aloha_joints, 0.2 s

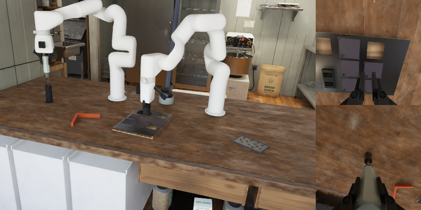R joints 11 -19 -60 120 -18 71 116, 298 -689 265, 0 0 -100, -37 93 0, 34. L joints 58 15 -15 122 5 44 129, 421 -6 101, 1 0 -100, 100 0 1, 14. Camera 1652 373 604, -91 -24 -35, -27 96 5
[1.010, 0.257, -0.268, 2.124, 0.093, 0.766, 2.253, 0.16, 0.191, -0.338, -1.051, 2.090, -0.309, 1.241, 2.030, 0.38]

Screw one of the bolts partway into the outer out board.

[0.975, 0.131, -0.319, 2.206, 0.062, 0.811, 2.289, 0.10, 0.192, -0.344, -1.022, 1.994, -0.299, 1.344, 2.028, 0.00]
